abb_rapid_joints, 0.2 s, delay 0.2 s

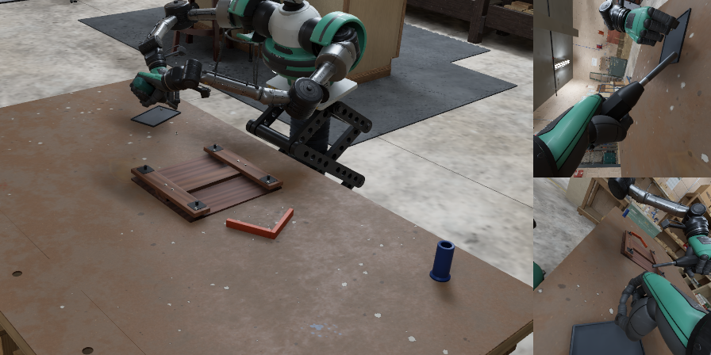R joints 81 66 -74 111 111 -52 -47, 488 -135 806, 4 17 -99, 19 97 17, 0, tips 18 40 106, 20 53 107, 6 45 64, -10 42 57, -22 41 52. L joints 83 25 -54 70 97 -53 -83, 705 -1 911, 59 -31 -74, 19 95 -24, 0, tips 37 -65 101, 20 -35 72, 5 -34 71, -9 -29 68, -21 -28 67. Torso joints 143. Base. Camera 1723 1672 1714, -60 -65 -47, -75 66 5
T_ROB_R: MoveAbsJ [81.3,66.1,-73.8,111.2,111.2,-51.7,-47.1], vmax, fine, tool0;
T_ROB_R: g_MoveTo 0.0;
T_ROB_R: Set_thumb [17.8,39.7,105.5];
T_ROB_R: Set_index [19.6,52.7,107.1];
T_ROB_R: Set_middle [6.5,44.8,64.3];
T_ROB_R: Set_ring [-9.9,42.1,57.3];
T_ROB_R: Set_little [-21.7,40.8,52.1];
T_ROB_L: MoveAbsJ [83.0,24.5,-53.5,70.4,96.9,-53.4,-83.0], vmax, fine, tool0;
T_ROB_L: g_MoveTo 0.0;
T_ROB_L: Set_thumb [36.7,-65.5,101.4];
T_ROB_L: Set_index [19.6,-35.5,71.5];
T_ROB_L: Set_middle [5.5,-33.8,71.3];
T_ROB_L: Set_ring [-8.7,-28.9,68.4];
T_ROB_L: Set_little [-21.0,-27.8,67.3];
Set_torso [143.3];
Set_base [0.0,0.0,0.0];

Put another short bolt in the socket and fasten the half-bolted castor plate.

T_ROB_R: MoveAbsJ [81.4,62.1,-73.6,109.2,114.3,-50.3,-57.8], vmax, fine, tool0;
T_ROB_R: g_MoveTo 0.4;
T_ROB_R: Set_thumb [17.9,41.9,104.4];
T_ROB_R: Set_index [19.3,50.5,105.8];
T_ROB_R: Set_middle [6.5,44.9,64.3];
T_ROB_R: Set_ring [-10.0,42.3,57.2];
T_ROB_R: Set_little [-21.0,40.0,52.8];
T_ROB_L: MoveAbsJ [83.3,22.9,-53.0,67.8,98.5,-54.8,-85.0], vmax, fine, tool0;
T_ROB_L: Set_thumb [33.6,-71.4,98.4];
T_ROB_L: Set_index [20.7,-44.4,51.7];
T_ROB_L: Set_middle [5.5,-44.8,54.4];
T_ROB_L: Set_ring [-10.0,-39.7,50.6];
T_ROB_L: Set_little [-22.8,-40.7,46.7];
